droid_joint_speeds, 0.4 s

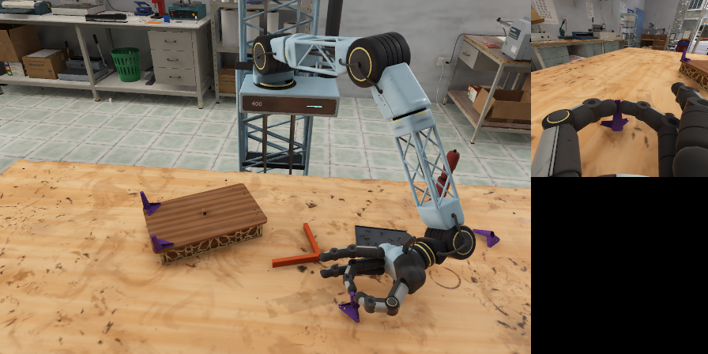R joints -32 73 4 71 -84 87 -125, 853 218 71, 49 -85 -17, -87 -50 -3, 3, tips 0 -17 158, 30 94 176, 0 9 161, -30 95 176. Torso joints 481. Camera 1359 60 702, -83 -6 -56, -8 100 2

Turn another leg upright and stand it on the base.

[0.04, 0.02, -0.03, 0.00, -0.02, -0.06, 0.02, 1.00, 0.000, 0.000, 0.000, 0.000, 0.000, 0.000, 0.000, 0.000, 0.000, 0.000, 0.000, 0.000, 0.000]
